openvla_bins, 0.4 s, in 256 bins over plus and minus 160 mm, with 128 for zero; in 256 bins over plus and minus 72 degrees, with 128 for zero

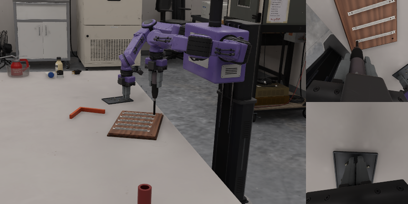R -147 -27 2292, -4 95 30, 68 24 -69, 6. L 11 -84 1966, -3 96 29, -84 -18 50, 32. Base. Camera 667, 4 -96 -29

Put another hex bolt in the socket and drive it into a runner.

121 122 119 128 133 130 15 128 128 128 128 128 128 59 128 128 128
